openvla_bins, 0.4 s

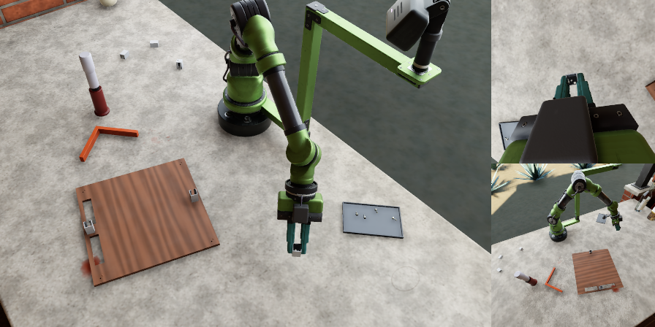R 114 185 1026, -3 95 31, -100 -5 6, 18. Camera 970, 0 -68 -74

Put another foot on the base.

70 121 141 123 176 190 0
